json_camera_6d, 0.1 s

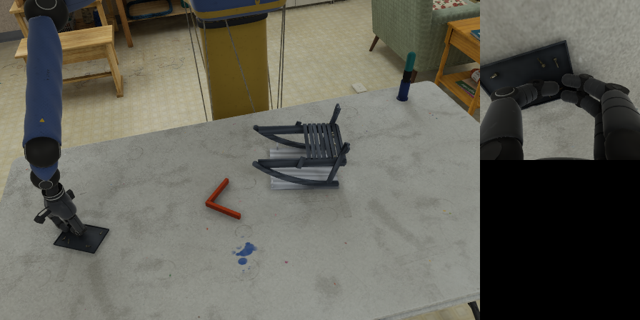R -549 226 1360, 0 69 72, -82 -41 40, 4, tips 0 -14 158, 15 13 160, -15 12 160. Base. Camera 1038, -7 -75 -66
{"arm": {"position": [-0.549, 0.226, 1.360], "rotation": [-0.574, 0.592, -0.566, -0.819, -0.414, 0.397], "gripper": 0.004, "thumb": [0.000, -0.014, 0.158], "index": [0.015, 0.013, 0.160], "middle": [-0.015, 0.012, 0.160]}, "base": [0.000, 0.000, 0.000]}

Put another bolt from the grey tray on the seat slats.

{"arm": {"position": [-0.549, 0.226, 1.360], "rotation": [-0.574, 0.593, -0.565, -0.819, -0.416, 0.395], "gripper": 0.010, "thumb": [0.000, -0.018, 0.161], "index": [0.015, 0.013, 0.160], "middle": [-0.015, 0.014, 0.161]}, "base": [0.000, 0.000, 0.000]}
